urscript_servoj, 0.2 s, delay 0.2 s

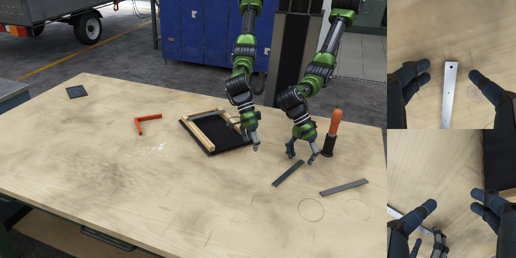R joints -12 50 47 28 -68 153, 744 -11 69, -16 15 -98, -78 -63 3, 49, tips 0 -31 145, 12 36 147, -12 36 147. L joints -12 37 63 -44 -90 -104, 704 178 28, 3 8 -100, 37 92 9, 57, tips 0 35 146, 12 -39 148, -12 -39 148. Torso joints 518. Base. Camera 1758 188 764, -78 -34 -53, -40 92 0
servoj([-0.2040, 0.8682, 0.8280, 0.4809, -1.1837, 2.6786]) # right
rq_move(155) # right
set_thumb([0.000, -0.031, 0.145]) # right
set_index([0.012, 0.036, 0.147]) # right
set_middle([-0.012, 0.036, 0.147]) # right
servoj([-0.2119, 0.6511, 1.0943, -0.7716, -1.5745, -1.8125]) # left
rq_move(140) # left
set_thumb([0.000, 0.035, 0.146]) # left
set_index([0.012, -0.039, 0.148]) # left
set_middle([-0.012, -0.039, 0.148]) # left
set_torso([0.518])
set_base([0.000, 0.000, 0.0000])

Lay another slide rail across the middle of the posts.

servoj([-0.2104, 0.8724, 0.7990, 0.4855, -1.1600, 2.6693]) # right
rq_move(172) # right
set_thumb([0.000, -0.030, 0.146]) # right
set_index([0.012, 0.029, 0.146]) # right
set_middle([-0.012, 0.029, 0.146]) # right
servoj([-0.2098, 0.6581, 1.0142, -0.7719, -1.5189, -1.7627]) # left
rq_move(204) # left
set_thumb([0.000, 0.019, 0.139]) # left
set_index([0.012, -0.024, 0.142]) # left
set_middle([-0.012, -0.024, 0.142]) # left
